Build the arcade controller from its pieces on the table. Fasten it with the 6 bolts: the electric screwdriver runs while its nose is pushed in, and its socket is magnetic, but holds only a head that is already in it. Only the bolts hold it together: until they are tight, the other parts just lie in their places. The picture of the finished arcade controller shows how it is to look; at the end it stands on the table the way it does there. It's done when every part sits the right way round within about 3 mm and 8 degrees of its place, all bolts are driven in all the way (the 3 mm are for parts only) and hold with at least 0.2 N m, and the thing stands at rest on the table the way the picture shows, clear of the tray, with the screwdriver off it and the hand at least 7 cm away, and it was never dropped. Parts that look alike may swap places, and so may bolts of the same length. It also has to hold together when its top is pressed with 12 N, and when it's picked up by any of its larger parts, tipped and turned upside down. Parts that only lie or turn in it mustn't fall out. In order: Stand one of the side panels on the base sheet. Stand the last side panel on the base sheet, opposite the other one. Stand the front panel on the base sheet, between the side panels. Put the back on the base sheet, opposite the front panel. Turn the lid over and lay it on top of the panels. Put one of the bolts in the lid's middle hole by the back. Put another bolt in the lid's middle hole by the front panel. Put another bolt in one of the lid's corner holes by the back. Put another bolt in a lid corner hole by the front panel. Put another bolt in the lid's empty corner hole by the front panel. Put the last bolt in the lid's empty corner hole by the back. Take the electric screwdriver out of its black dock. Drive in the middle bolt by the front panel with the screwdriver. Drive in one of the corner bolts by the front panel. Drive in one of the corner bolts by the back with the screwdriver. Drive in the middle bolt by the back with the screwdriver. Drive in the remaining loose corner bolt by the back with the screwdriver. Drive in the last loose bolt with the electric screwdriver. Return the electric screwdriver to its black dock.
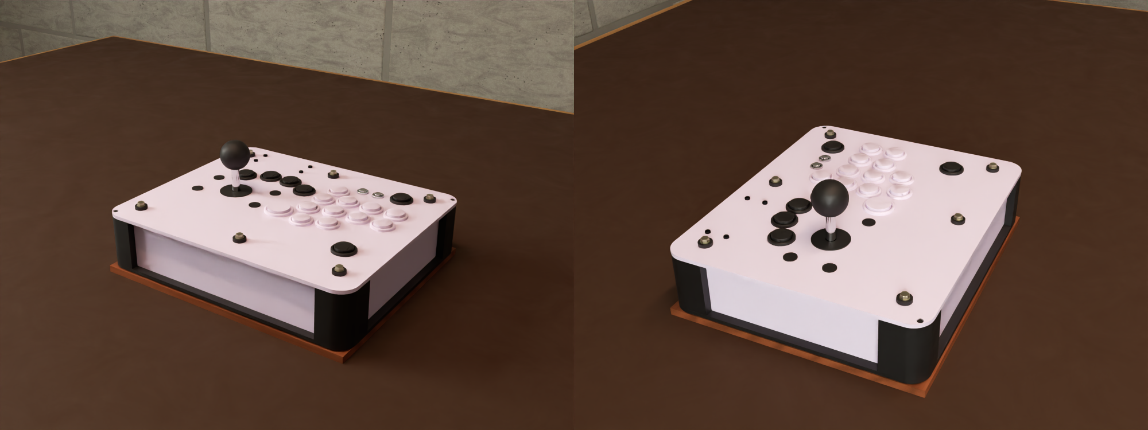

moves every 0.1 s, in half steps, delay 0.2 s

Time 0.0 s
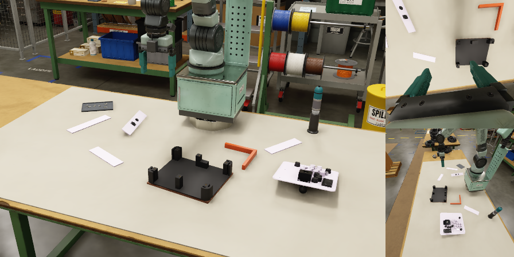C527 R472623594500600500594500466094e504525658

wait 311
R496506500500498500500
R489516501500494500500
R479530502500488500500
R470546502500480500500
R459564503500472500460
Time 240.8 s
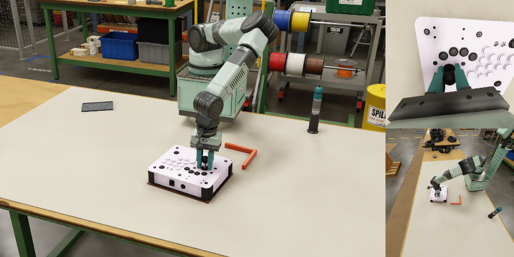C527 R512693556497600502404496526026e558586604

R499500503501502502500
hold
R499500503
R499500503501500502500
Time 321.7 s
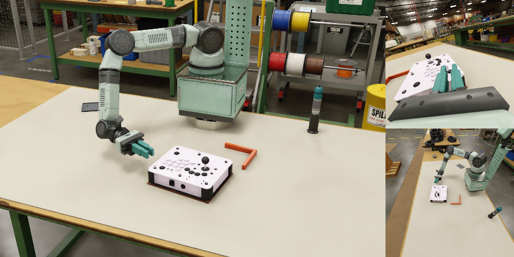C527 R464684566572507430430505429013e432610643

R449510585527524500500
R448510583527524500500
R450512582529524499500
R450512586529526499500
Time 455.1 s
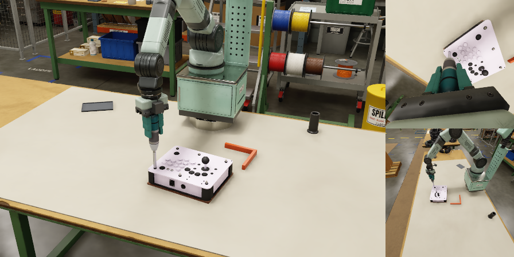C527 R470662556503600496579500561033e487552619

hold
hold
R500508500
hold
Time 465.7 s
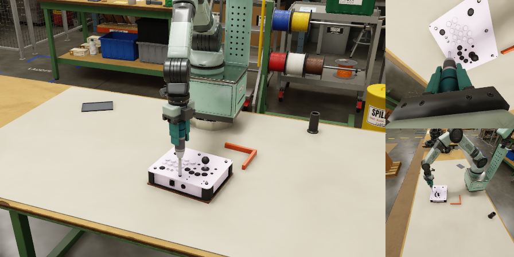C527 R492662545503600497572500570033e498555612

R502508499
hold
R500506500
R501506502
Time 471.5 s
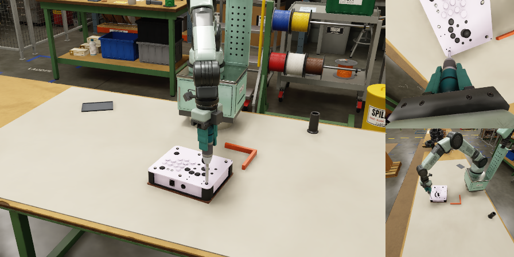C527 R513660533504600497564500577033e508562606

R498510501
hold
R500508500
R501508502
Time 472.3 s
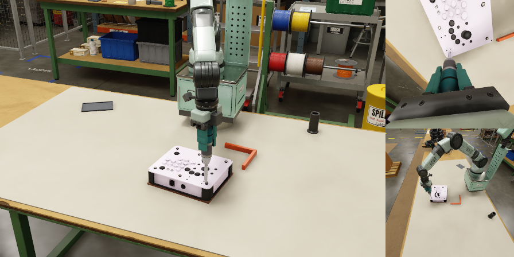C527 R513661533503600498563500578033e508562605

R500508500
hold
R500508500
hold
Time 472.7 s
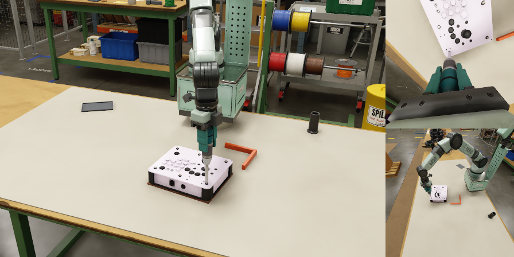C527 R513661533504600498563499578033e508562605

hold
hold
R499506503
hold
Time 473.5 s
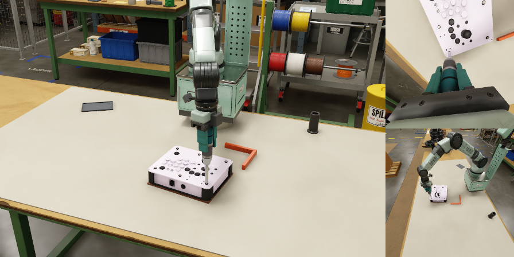C527 R513661533504600497563500578033e508562606

hold
hold
hold
hold
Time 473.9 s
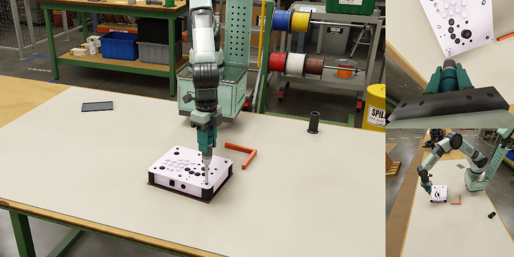C527 R513662533504600497563500578033e508562605

hold
hold
hold
hold
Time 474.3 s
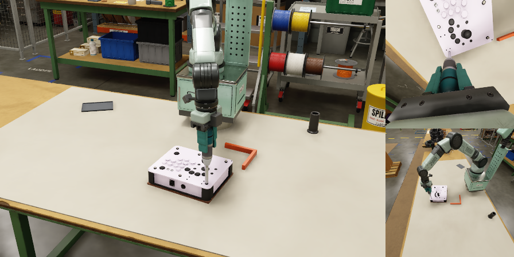C527 R513662533504600497563500578033e508562605

R500506500
hold
hold
hold
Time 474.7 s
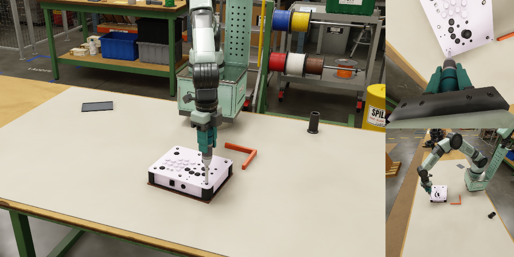C527 R513662533504600497563500578033e508562605

R498508501
R500508500
R500508500
R500508500
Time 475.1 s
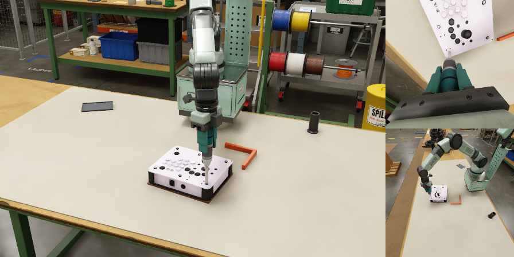C527 R513662533504600497563500578033e508562605

hold
hold
R500508500
hold
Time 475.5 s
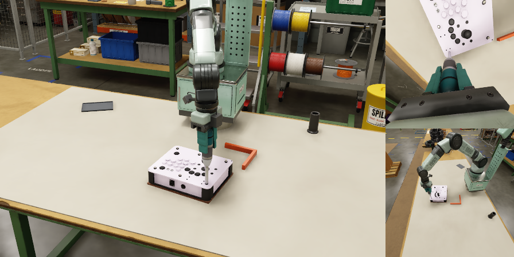C527 R513662533504600497563500578033e508563605

hold
hold
hold
hold
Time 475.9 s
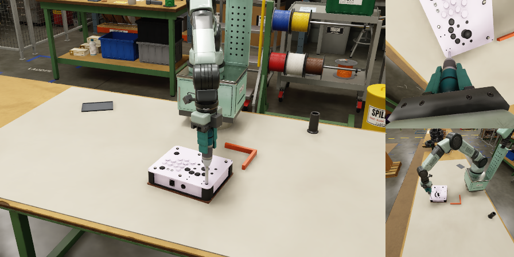C527 R513662533504600498563500578033e508563605

hold
hold
hold
hold
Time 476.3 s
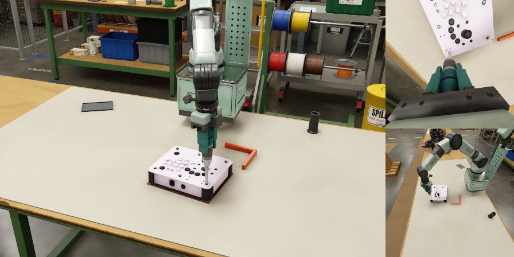C527 R513662533504600497563500578033e508563605

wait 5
R500506500
R498504501
R498498501
R498490501
R502484504
R505474511
R512472523500498500500
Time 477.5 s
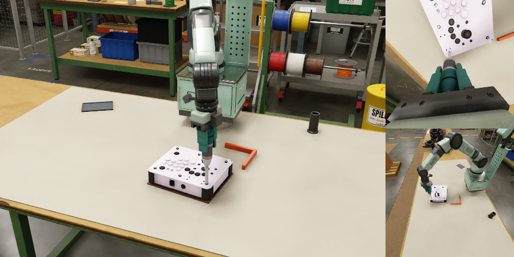C527 R513661533504600497563500578033e508562605

R520478539500496500500
R528484555500496500500
R540492569500494500500
R547498579500492500500
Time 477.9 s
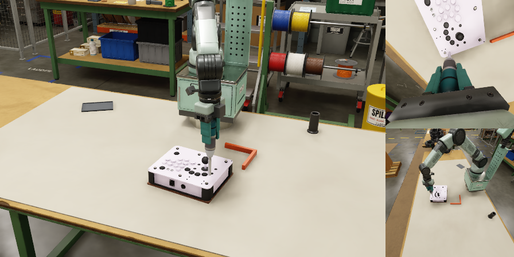C527 R516657539504600497562500579033e509556610

R548502583502492499500
R541504580502494499500
R536506569502494499500
R527506553501494502500
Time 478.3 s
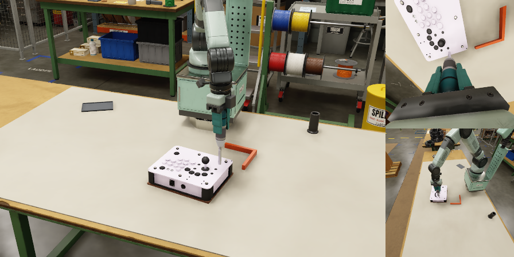C527 R526657556504600497558500582033e513546619

R515506533
R509506518500498500500
hold
R499500503
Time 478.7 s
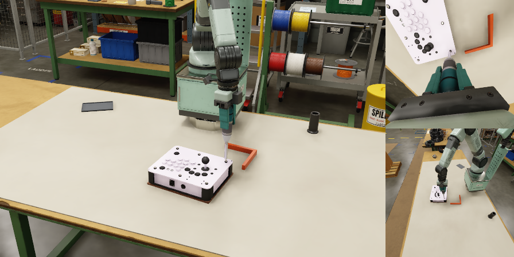C527 R531659566504600497555500584033e516542624

hold
R500498500
hold
hold
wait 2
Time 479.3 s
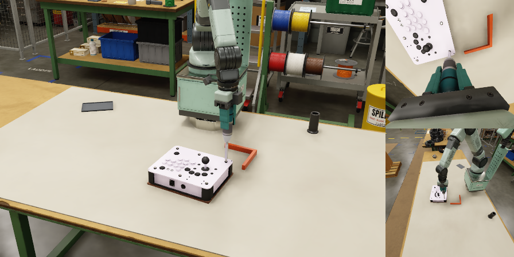C527 R531659567504600497555500584033e516542624

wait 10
R502500499
R502502499
R502504499
R500504500
R500504500
R500506500
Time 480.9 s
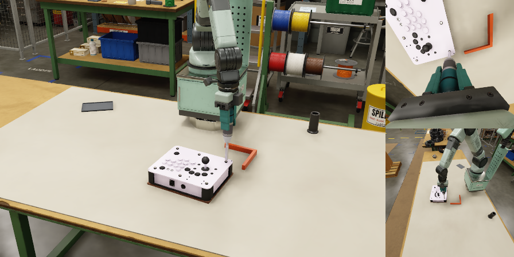C527 R531660567504600497555500584033e516542623

R499510503
R499510503
R499510503
hold
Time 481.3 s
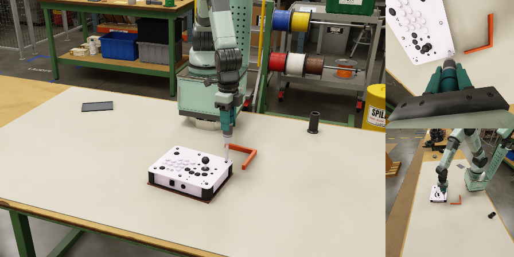C527 R531661567504600497555500584033e516542623

hold
hold
hold
R500508500
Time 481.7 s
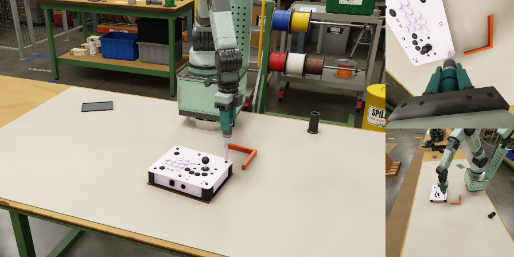C527 R531661567504600498555500584033e516543623

hold
R504508500
hold
hold
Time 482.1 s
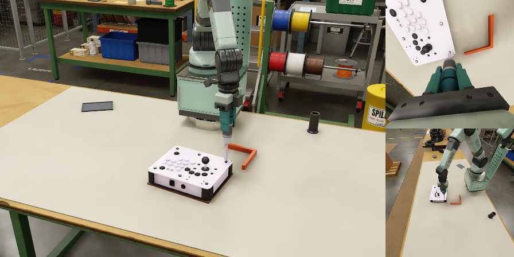C527 R531661567503600498555500584033e516543623

R502506499
hold
hold
R502506499
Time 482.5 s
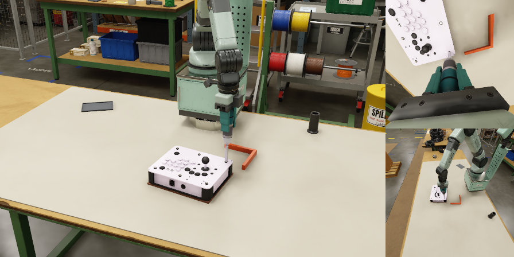C527 R531661567503600498555500584033e516543622

hold
hold
hold
R501506502
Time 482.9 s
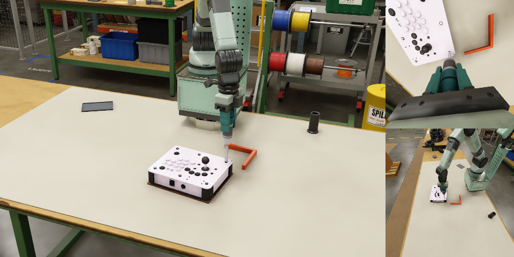C527 R531661567503600498555500584033e516543622

R501508502
hold
R501506502
hold
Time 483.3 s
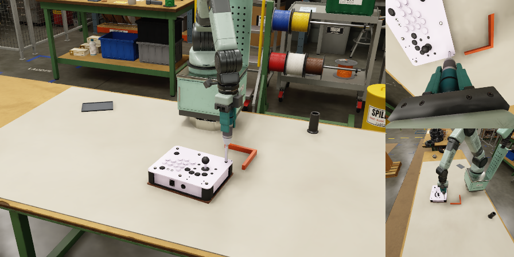C527 R531662567504600497555500584033e516543622

hold
R502506499
R502508499
hold
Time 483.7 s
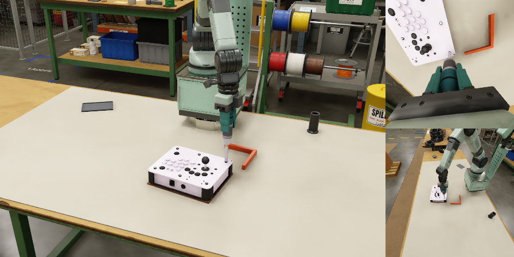C527 R531662567504600497555500584033e516543622

R500506500
hold
R502506499
hold
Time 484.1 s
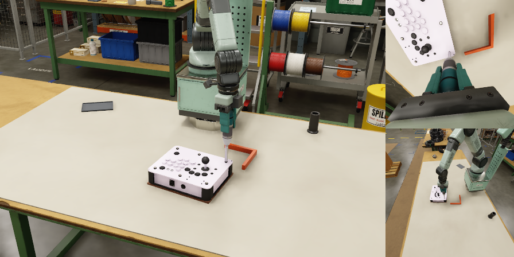C527 R531662567504600498555500584033e516543622

hold
hold
hold
R502508499
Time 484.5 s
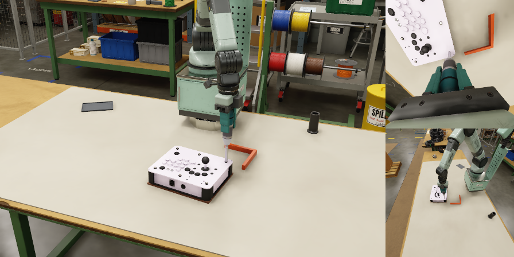C527 R531662567504600498555500584033e516543622

hold
hold
hold
R502508499
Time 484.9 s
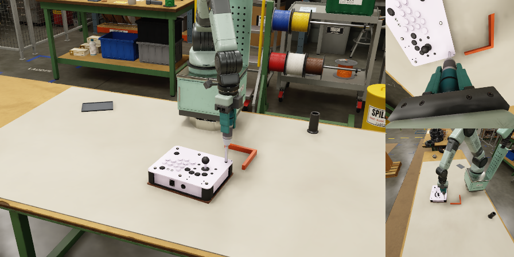C527 R531662567503600498555500584033e516543622

hold
hold
hold
hold
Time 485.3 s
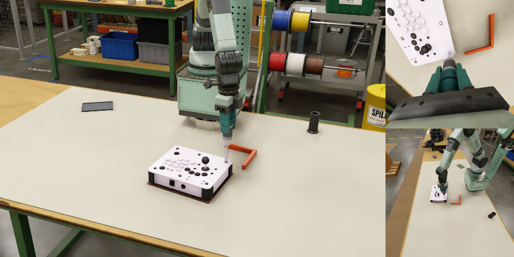C527 R531662567503600498555500584033e516544621

hold
hold
hold
hold
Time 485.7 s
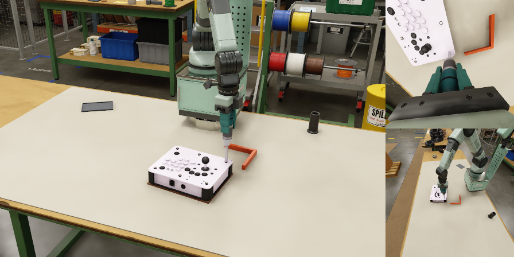C527 R531663567503600498554500584033e516544621

R503508501
hold
hold
hold
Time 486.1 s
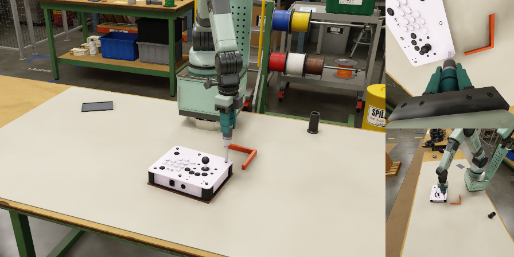C527 R531663567503600498555500584033e516544621

hold
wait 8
R502504499
R502500499
R503492501
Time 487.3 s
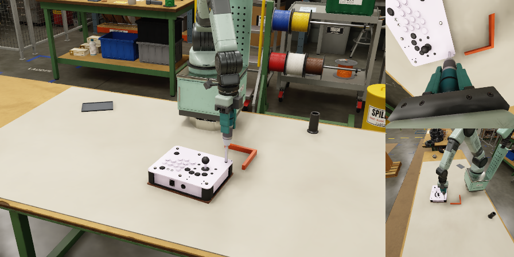C527 R531663567503600498555500584033e516544622

R503484501
R510478506
R522468511501498497500
R534472523500496500500
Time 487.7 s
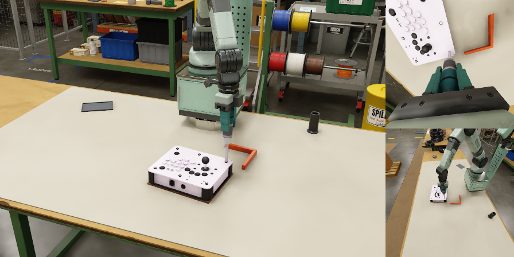C527 R532660567504600497555500584033e516543623

R551476537500494500500
R569482550500494500500
R583484561500492500500
R584490567500492500500
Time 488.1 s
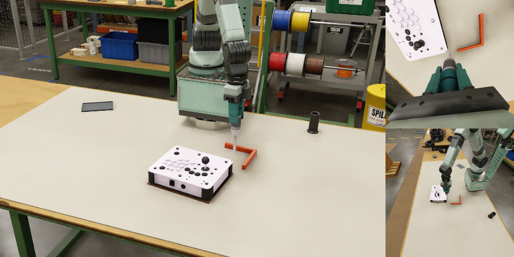C527 R540655573504600497552500585033e519539628

R582496572502492499500
R581496571502492499500
R584492567500492500500
R583488565500492500500
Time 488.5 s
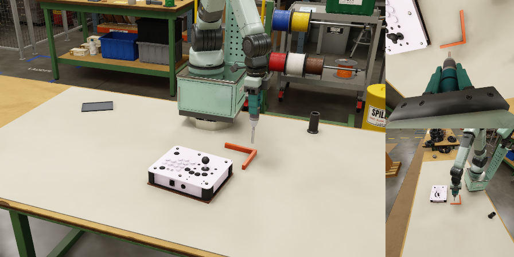C527 R558654588504600498547500588033e527535635

R582486568500490500500e539490536
R579488565500490500500
R582490568500492500500
R580492567502492499500
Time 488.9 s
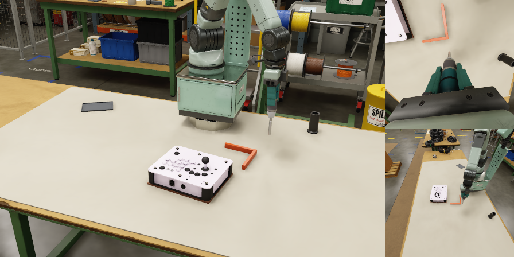C527 R576652602504600498541500591033e535533642

R578492568502492499500
R579492570500492500500
R580490569500492500500
R583490570500492500500
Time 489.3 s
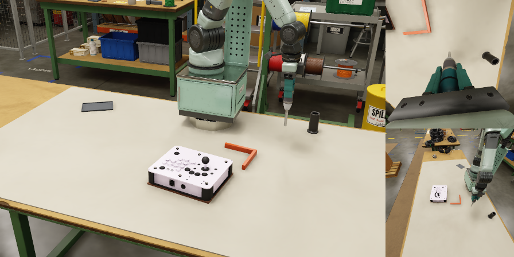C527 R593650617504600499536500593033e542532647

R582492572500490500500
R579494574499490498500e535512507
R576494578501492497500e531516495
R573494577502492499500e533518494
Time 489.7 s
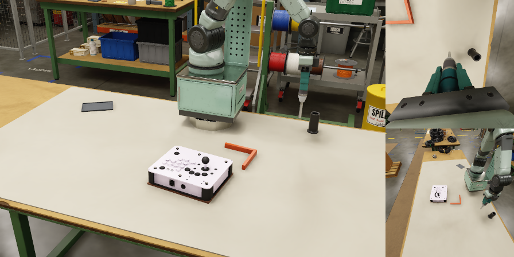C527 R610649632504600498529500596033e551534652

R571494572500492500500e538522496
R561502561500494500500
R549510551501494497500
R532518535
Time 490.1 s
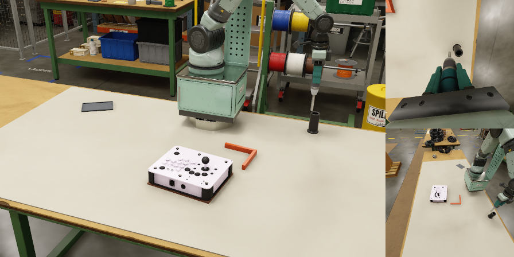C527 R626648648504600499524500597033e559538651

R517522520500498500500
R506516508
hold
hold
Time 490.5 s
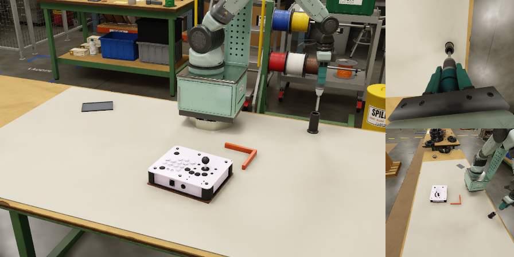C527 R632652654505600499522500598033e565542652

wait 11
R498500501
R496504502
R496512500
R496522500
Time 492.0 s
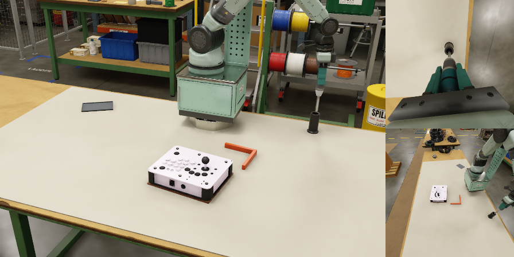C527 R632653655505600499522500598033e566542652

R497534499
R500544500
R500552500
R499556503
